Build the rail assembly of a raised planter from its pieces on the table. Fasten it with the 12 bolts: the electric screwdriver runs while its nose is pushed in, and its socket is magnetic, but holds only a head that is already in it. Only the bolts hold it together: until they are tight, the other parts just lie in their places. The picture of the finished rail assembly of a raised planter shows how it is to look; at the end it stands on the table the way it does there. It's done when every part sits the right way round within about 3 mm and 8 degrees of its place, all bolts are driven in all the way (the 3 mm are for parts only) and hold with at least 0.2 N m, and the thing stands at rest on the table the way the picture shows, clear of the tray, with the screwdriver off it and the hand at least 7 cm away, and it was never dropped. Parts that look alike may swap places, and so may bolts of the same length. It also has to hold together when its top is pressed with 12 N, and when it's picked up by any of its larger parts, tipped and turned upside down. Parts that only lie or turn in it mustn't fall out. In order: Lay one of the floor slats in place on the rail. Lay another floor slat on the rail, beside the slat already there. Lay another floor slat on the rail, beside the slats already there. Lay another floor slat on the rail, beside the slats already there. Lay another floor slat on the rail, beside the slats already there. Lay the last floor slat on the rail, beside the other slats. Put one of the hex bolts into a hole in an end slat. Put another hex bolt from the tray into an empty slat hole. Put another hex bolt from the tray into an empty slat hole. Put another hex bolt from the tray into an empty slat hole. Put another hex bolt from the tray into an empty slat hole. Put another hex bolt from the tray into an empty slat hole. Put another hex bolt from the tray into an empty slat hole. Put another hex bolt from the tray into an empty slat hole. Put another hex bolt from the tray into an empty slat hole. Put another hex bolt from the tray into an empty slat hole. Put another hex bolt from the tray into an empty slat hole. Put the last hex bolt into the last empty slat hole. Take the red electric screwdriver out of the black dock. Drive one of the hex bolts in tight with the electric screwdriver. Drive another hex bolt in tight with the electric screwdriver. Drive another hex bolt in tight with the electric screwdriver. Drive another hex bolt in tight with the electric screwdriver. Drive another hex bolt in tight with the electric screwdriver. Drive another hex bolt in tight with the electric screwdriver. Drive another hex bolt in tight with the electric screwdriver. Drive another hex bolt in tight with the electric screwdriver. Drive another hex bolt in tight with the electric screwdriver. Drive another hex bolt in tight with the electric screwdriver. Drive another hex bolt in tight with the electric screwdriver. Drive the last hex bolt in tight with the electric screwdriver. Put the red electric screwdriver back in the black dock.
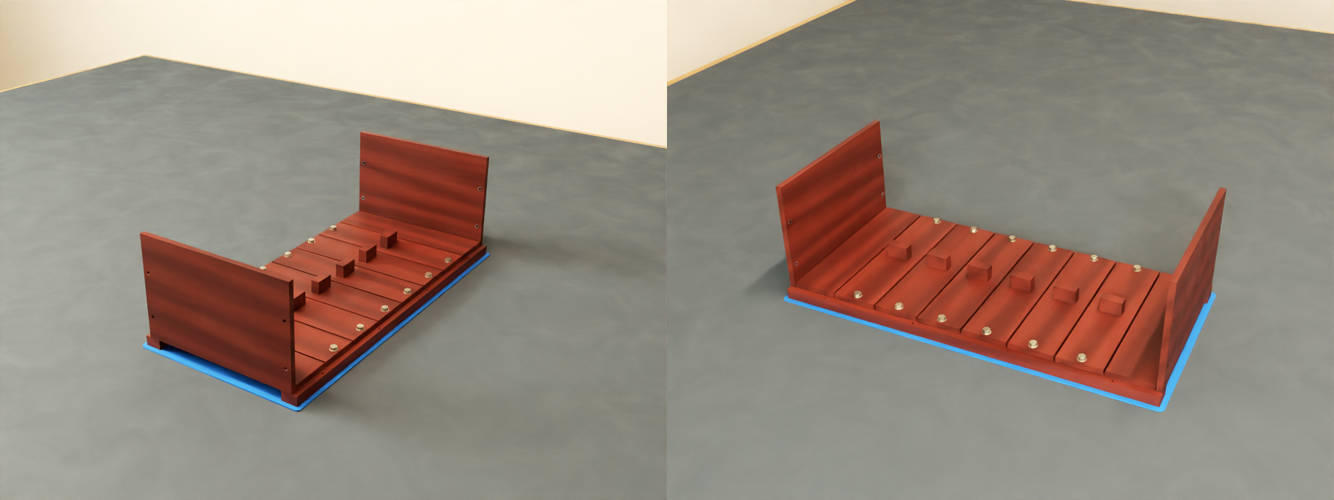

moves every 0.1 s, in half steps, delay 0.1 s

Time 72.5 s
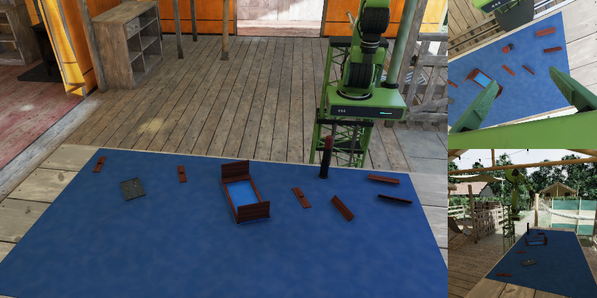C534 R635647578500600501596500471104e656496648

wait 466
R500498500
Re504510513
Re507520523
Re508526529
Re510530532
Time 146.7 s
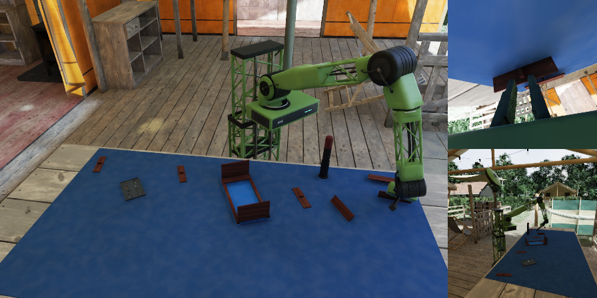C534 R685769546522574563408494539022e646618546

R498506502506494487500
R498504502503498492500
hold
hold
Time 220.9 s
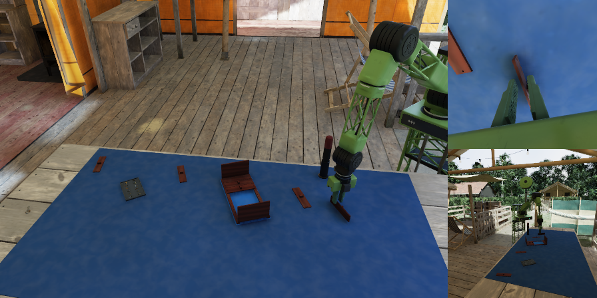C534 R620770537495600496597506523026e648597559

R505488497486542514497
R505496497486534510500
R503498496489526507500
R501498496491522507500
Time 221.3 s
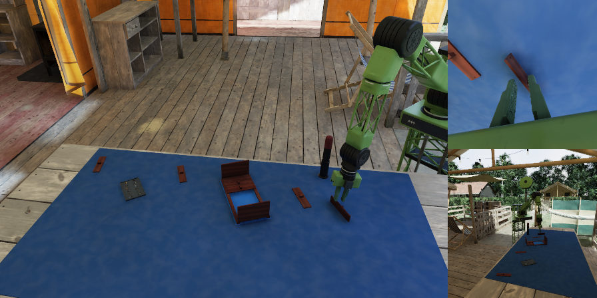C534 R620768536484598489599515494023e650594559

R501498496491522507500
R505496497487530508500
R505496495482542512500
R507498493478548513500
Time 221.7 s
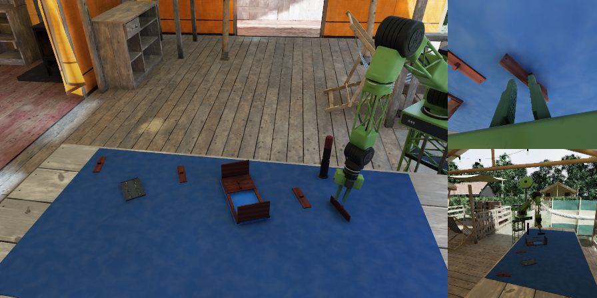C534 R621768535475596485594520471023e652594557

R507500493476550515500
R507498495474550515500
R507500493474548515500
R505502493472546514500
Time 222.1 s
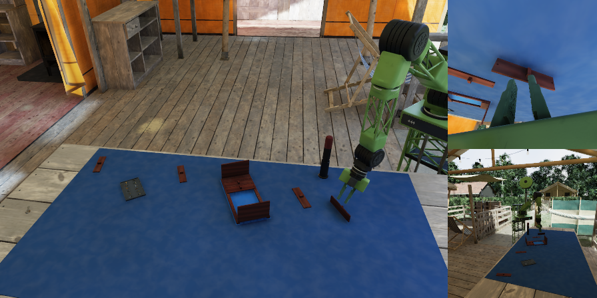C534 R622768533458588479573519435023e654597551

R505504495472544516500
R505502497472542516500
R506504497472538514500
R506506499474532513500
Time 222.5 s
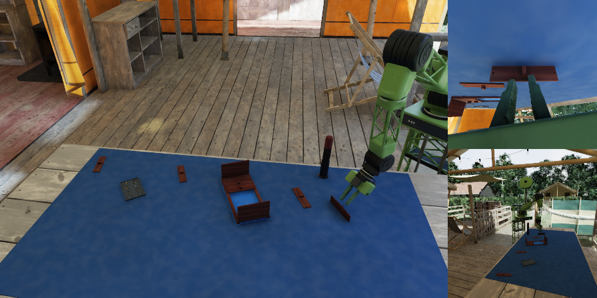C534 R624768532442578477547509412023e655604543

R505508497478524511500
R503508496485516508500
R500506498489512505500
R500504500
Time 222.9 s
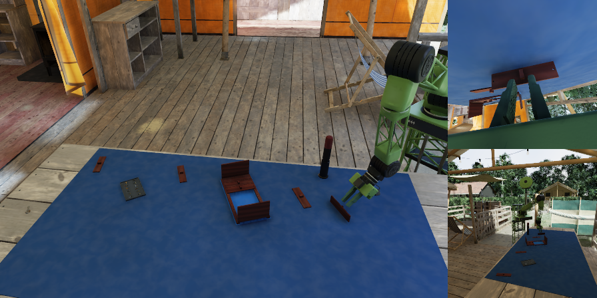C534 R624770532434572476533499406023e656610538

hold
hold
hold
hold
hold
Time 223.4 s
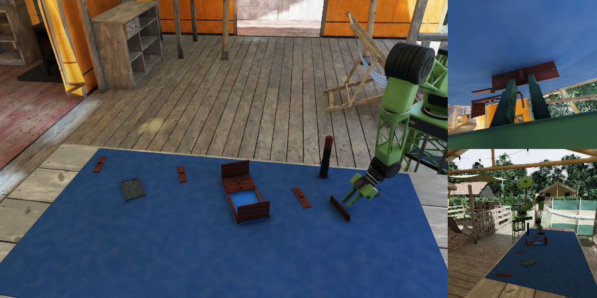C534 R624770531434571476533499406023e656611537

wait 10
R500504500
R498518500
R496528499
R492524497
R490516497
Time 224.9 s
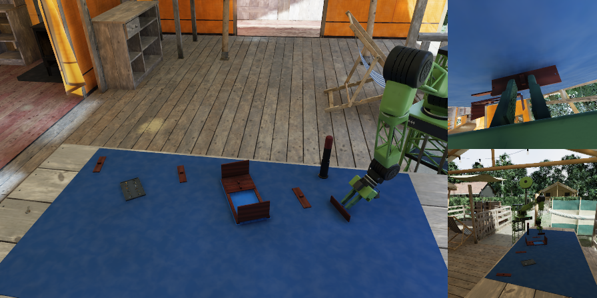C534 R623774531434572476533499406023e654616536

R490510497
R492506497500502500477
R498502500
R500502500
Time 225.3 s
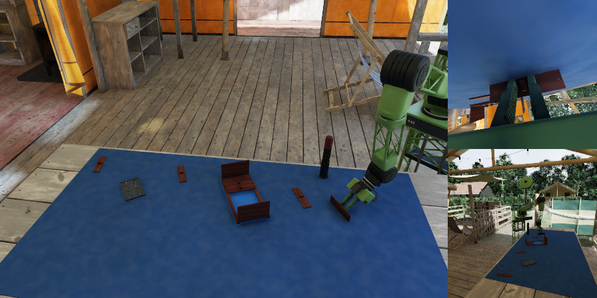C534 R622776531434571477532499405008e653617536

hold
hold
hold
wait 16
R498494500500498498500
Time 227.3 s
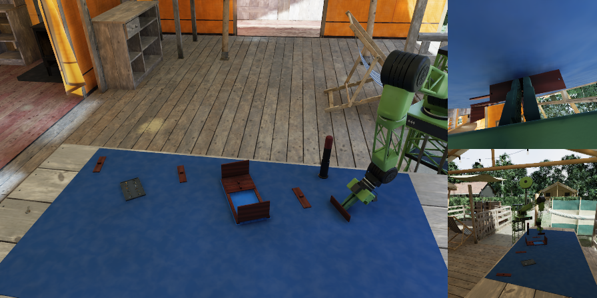C534 R622776531434571477533499405007e653617536

R496482501501496496500
R485468506503492494500
R468460510508488489500
R448458511510482483500
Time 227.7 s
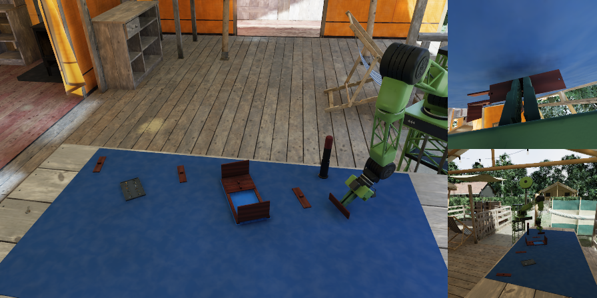C534 R618770532439575475538501407007e652608544

R431462515515476482500
R421470518517472482500
R417474519518470484500
R416478521520468485500
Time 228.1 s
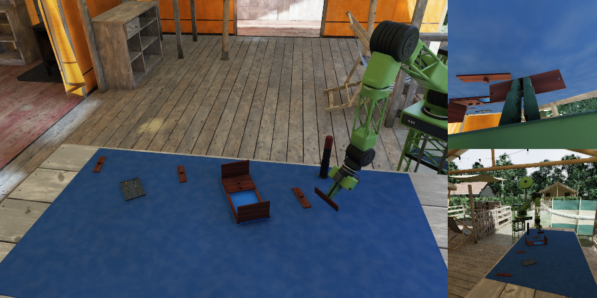C534 R602763535454585474556506417007e646596563

R418482523522466487500
R418486525524466489500
R418488527526466489500
R416490527528466490500
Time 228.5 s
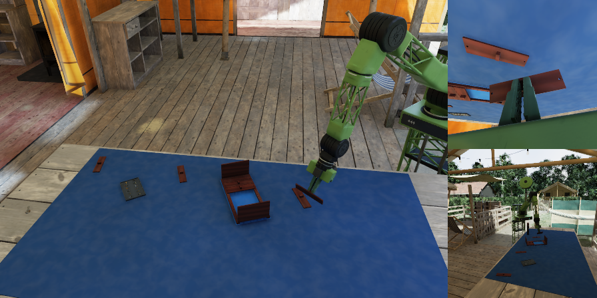C534 R582760542470594482578514439007e640594574

R414494525529466492500
R414496523531464492500
R414494523533466492500
R416496525535466493500
